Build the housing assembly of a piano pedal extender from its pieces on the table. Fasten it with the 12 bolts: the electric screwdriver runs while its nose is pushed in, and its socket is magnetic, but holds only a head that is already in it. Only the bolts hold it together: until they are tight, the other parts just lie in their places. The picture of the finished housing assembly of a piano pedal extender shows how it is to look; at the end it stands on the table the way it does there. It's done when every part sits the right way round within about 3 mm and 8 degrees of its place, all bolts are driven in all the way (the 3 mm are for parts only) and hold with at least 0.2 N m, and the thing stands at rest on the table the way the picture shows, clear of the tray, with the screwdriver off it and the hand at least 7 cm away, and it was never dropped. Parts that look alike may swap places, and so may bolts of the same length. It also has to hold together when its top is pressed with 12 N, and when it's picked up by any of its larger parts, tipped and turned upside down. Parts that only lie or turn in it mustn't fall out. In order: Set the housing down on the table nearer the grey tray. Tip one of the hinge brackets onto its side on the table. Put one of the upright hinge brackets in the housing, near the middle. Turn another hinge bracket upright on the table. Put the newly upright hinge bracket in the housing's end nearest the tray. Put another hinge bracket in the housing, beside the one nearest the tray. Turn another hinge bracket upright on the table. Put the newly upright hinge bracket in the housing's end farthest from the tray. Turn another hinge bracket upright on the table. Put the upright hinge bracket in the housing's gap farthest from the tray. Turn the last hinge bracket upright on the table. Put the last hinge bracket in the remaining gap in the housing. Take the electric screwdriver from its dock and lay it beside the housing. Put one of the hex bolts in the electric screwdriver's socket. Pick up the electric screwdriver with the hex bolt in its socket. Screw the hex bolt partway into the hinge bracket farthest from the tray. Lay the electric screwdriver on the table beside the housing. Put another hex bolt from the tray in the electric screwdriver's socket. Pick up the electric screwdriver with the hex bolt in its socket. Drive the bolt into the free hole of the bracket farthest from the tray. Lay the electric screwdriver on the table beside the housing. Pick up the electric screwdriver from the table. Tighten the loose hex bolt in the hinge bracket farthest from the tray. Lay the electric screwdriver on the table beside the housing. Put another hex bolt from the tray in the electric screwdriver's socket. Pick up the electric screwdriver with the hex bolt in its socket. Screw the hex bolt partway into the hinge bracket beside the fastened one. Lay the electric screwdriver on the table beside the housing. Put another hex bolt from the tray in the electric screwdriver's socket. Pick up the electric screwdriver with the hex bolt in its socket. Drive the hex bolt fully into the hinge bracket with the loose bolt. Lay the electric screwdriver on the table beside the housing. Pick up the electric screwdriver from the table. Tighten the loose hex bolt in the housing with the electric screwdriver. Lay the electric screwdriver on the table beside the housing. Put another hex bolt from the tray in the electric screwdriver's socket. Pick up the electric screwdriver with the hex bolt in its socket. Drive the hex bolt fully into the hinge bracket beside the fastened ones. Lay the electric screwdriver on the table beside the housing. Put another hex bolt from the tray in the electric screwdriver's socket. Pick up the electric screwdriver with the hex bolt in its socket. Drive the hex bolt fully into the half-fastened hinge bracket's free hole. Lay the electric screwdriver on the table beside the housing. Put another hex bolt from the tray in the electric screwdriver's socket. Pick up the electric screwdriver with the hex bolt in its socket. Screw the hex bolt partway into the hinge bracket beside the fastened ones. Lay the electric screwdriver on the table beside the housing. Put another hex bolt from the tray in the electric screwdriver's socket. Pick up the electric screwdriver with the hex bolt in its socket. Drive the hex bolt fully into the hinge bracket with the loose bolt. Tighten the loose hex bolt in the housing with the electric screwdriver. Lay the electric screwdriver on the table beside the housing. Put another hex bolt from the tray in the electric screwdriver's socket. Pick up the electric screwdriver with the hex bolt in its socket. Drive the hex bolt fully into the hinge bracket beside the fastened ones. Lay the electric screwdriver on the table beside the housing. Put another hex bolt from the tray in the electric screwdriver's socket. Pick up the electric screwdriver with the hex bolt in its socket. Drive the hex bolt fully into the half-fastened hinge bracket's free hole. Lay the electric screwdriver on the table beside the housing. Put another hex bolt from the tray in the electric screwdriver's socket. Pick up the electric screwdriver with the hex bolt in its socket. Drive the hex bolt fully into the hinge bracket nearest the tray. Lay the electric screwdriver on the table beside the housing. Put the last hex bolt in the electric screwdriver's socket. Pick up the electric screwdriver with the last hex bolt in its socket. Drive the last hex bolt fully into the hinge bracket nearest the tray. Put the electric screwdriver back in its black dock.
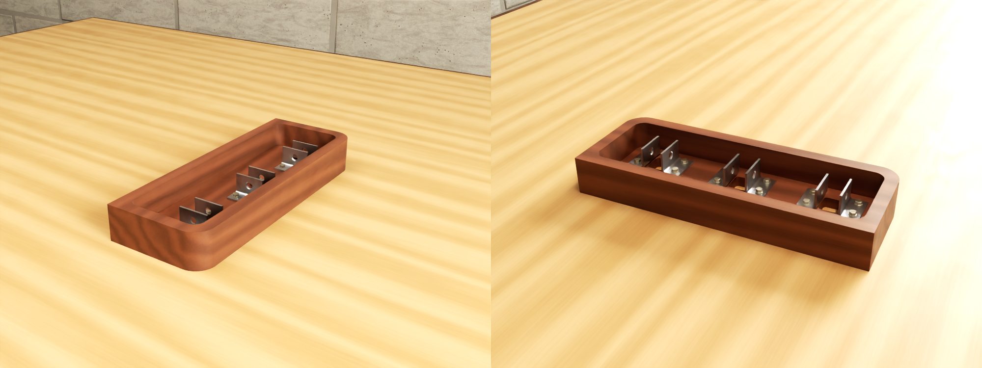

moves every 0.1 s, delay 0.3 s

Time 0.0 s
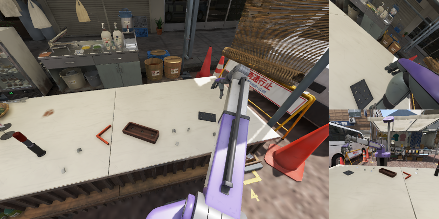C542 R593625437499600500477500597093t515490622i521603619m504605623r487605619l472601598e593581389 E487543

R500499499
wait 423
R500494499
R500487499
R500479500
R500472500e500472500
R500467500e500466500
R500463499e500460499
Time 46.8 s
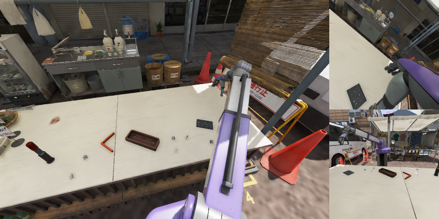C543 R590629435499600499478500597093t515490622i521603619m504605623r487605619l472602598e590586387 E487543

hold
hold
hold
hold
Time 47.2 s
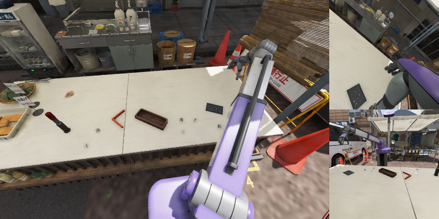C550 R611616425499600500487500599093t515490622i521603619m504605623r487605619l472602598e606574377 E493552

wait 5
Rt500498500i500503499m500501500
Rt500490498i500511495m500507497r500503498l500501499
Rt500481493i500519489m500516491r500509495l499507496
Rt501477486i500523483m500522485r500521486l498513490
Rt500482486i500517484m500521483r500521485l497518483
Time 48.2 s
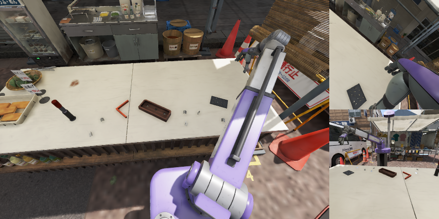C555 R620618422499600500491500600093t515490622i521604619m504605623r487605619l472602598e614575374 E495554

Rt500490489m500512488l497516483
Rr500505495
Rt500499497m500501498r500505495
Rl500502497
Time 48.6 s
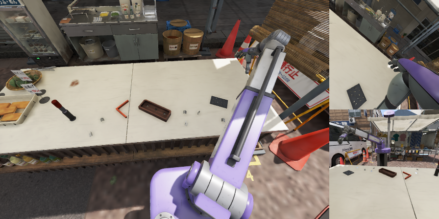C555 R620618422499600500491500600093t515467611i521627604m504627609r487623608l470614589e614575374 E495554

hold
R497499499t500501501i500498502m500498502r500496503l501498503
R487500498500501500500t500505503i500495505m500495504r500494505l502496505
R474501496i500491508m500495504l502496505
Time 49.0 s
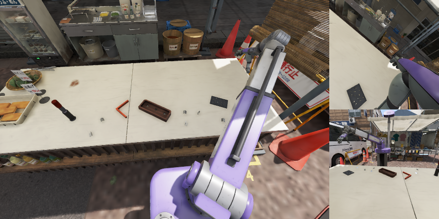C555 R620618422499600500491500600093t515463605i521630599m504632603r487631601l468623577e614575374 E495554

R459504495500503500500t500505503i500496504m500495504r500496504l501497504
R451507494500504500500t500505504i500495504m500496504r500496504
R446512494500504500500t500504504m500496504r500496503l501499502
R445516493500505500500t500502501i500499500m500501499l501497503
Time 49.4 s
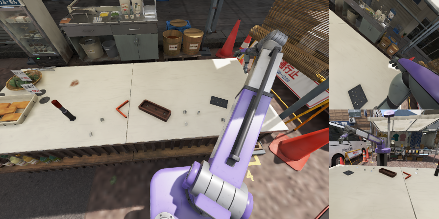C555 R616618422499600500492500600093t515467608i521626603m504628606r487627604l469620581e610575373 E495554

R445519493500505500500t500505503i500497502m500500499r500499501
R445522493500506500500t501512506i500494504m500497501
R446523493500506500500t501513507i500493505
R445524494500507501500i500495503
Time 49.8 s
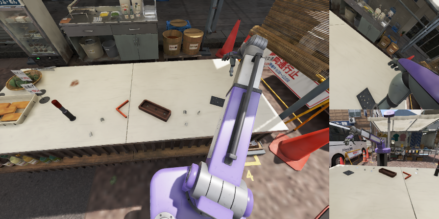C555 R597623420499600499497501600093t515472612i521621607m504624610r487623608l470618584e592580370 E495554

R445524494500507501500t500504503m500498501
R446525495500507500500t499489495i500506497m500501501
R448526494501507500500t499487494
R450528494501507500500i500505497
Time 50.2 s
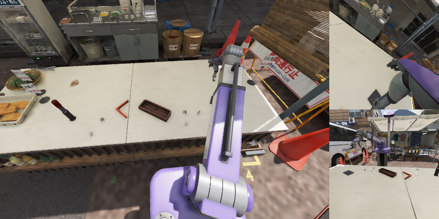C555 R576631417499600499506501600093t516483618i521615611m504621611r487623608l471616586e572587366 E495554

R451529492500507501500
R450530492500508500500
R450530492500508500500
R450530494500508500500
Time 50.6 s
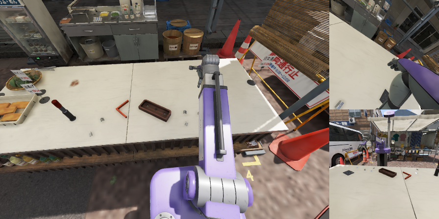C555 R556642415500600500516500599093t514474614i521620608m504622612r487623608l471616586e553596362 E495554

R450531494500507501500
R450530494500507501500
R451531494500507501500
R452531495500507500500
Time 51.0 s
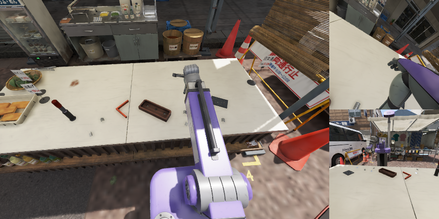C555 R537654413500600500526500596093t514475615i521620608m504622612r487623608l471616586e535606360 E495554

R454534494500507500500
R454536494500506500500
R455537494500506501500
R456536494500506501500
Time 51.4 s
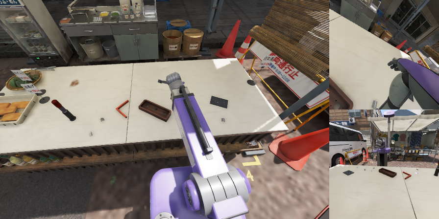C555 R519666411500600500536500593093t514475615i521620608m504622612r487623608l471616586e518616359 E495554

R458536494500505501500
R460536493500505500500
R464535494500504500500
R471532495500503501500
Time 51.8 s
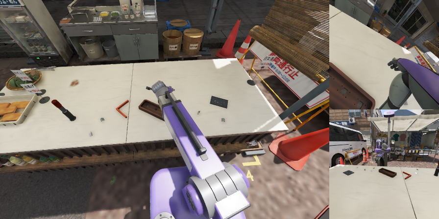C555 R501680409500600500544500590093t514475615i521620608m504622612r487623608l471616586e502627359 E495554

R481528498
R490522499499501501500
R497511500
R499504499
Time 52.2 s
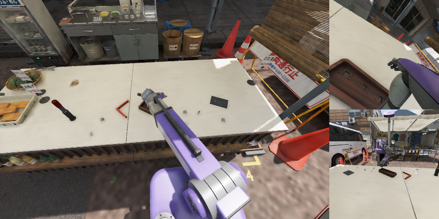C555 R487693407500600500549500587093t514475615i521620608m504622612r487623608l471616586e488638359 E495554

hold
hold
hold
hold
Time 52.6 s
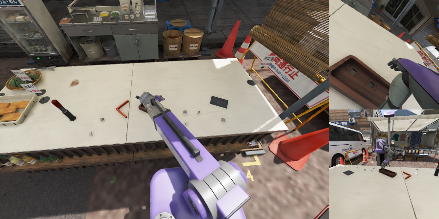C555 R484700406500600499550501587093t514475615i521620608m504622612r487623608l471616586e486643359 E495554

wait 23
R499504501
R497511503500499500500
R495516505
R495518505501499500500
R497521503501499500500
R499523502
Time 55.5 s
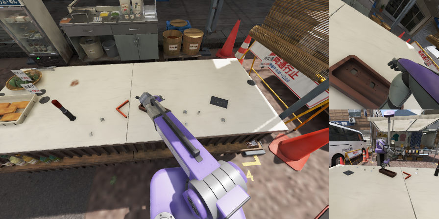C555 R483701407500600499550501587093t514475615i521620608m504622612r487623608l471616586e485645360 E495554

R500522500
R500519500
R501513499
R501508499
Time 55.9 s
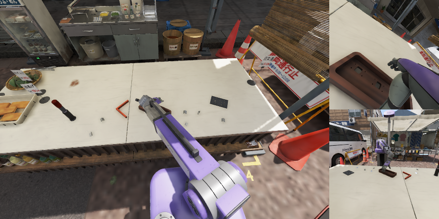C555 R482709408500600500548500587093t514475615i521620608m504622612r487623608l471616586e484652361 E495554

R501503499
hold
hold
hold
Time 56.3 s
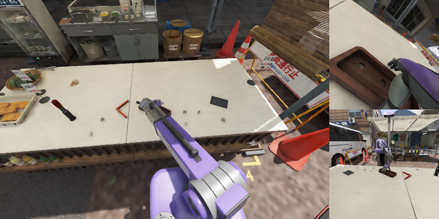C555 R482716409500600500548500587093t514475615i521620608m504622612r487623608l471616586e483657362 E495554

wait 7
Rt501502501i500497502m500496503r500495503
Rt501506502i500496503m500495504r500494504l501497503
Rt501506502i500496503m500495504r500494504l501494506
Rt500503501i500496503m500495503r500496503l501494506
Rt500498500i500496503r500497502l500498502
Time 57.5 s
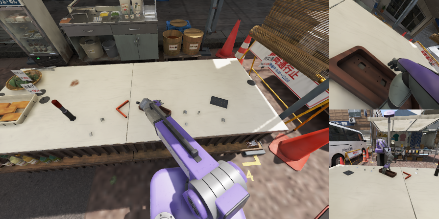C555 R482716408500600500548500587093t515474615i521619609m504620613r487621610l471616586e483657362 E495554

Rt500497498i500500499m500499500r500496503l500498502
Rt500504502i500497501m500497501r500499501l500499501
Rt500508503i500497501m500496501
Rt500509504i500495503m500496502
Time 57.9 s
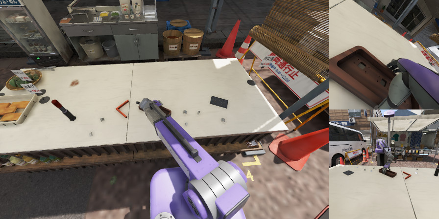C555 R482716408500600500548500587093t515478617i521614613m504615617r488615614l472611591e483657362 E495554

Rt500508502i500496502
Rt500508502i500496503m500499501
Rt500508501i500496502m500499500
Rt500508501i500495502m500495502r500493504l500494505
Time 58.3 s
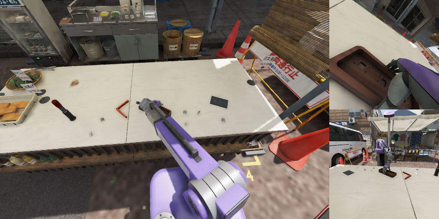C555 R482716408500600500548500587093t515485619i521610614m504611618r488614614l472610592e483657362 E495554

Rt500508502i500495502m500494503r500491505l500492506
Rt500509502i500495502m500494503
Rt501511502i500494503m500495502r500495502l500496503
Rt501514502i500492503m500496501r500497501
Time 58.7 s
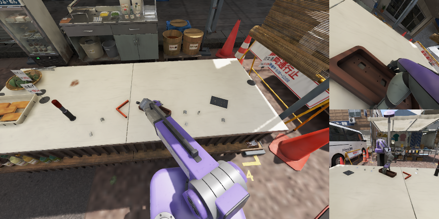C555 R482716408500600500548500587093t515491620i521606616m504608620r488611616l472607595e483657362 E495554

Rt500518502i500489504m500494502l500497502
Rt500521503i500487505m500493502l500496502
Rt500526503i500482506m500488501l500496502
Rt501528503l500495502
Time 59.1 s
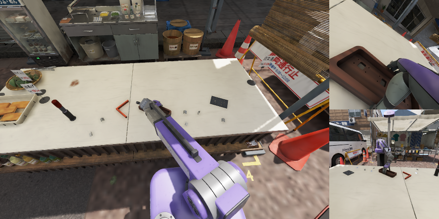C555 R482716408500600500548500588093t515492621i521606617m504603622r488608618l472601599e483657362 E495554

Rt501530502i499479505m500490500l500497502
Rt501533502
Rt501535502
Rt501536501i499480505m500490501l500499500
Rt501537501
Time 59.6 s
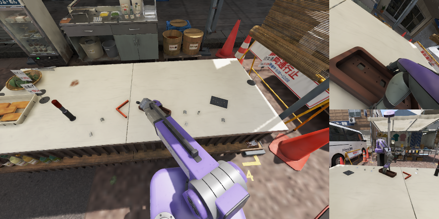C555 R482715409500600500548500587093t515491622i521606618m504600623r488606619l472596601e483657362 E495554

Rt501538500i499478505m500489501r500498501
Rt501539500
Rt501541500i499477506m500488501
R501501499i499476505r500497501
R501499499r500496501
R501496499
R501492499r500496501
R501487499i500478505
R501483499t501542499m501487500l500498501
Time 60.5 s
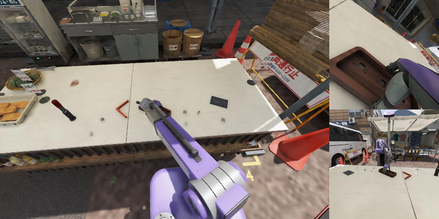C555 R482715409500600500548500588093t515491622i521605618m504601623r487606619l472597601e483657362 E495554

R505481502499499500500i500480504
R512481507499497500500t501541499
R522483513500495500500
R531485517500493500500
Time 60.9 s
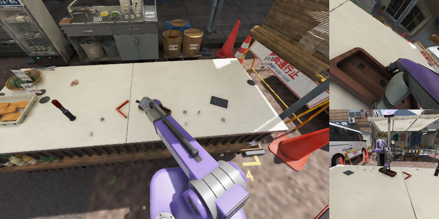C555 R482712408500600500548500587093t515491622i521604619m504600623r487604619l472596602e484654361 E495554

R536488519500491500500
R538490521500490500500m500487501
R538492522501489500500
R538495522501488500500
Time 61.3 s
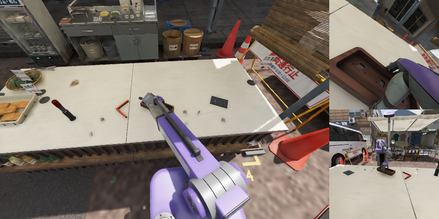C555 R488706413500600499543501590093t515491622i521603619m504601623r487604619l472594602e491649364 E495554

R539496521501487500500
R541497521500486500500
R542496521500485500500
R541495520501485500500i500481504
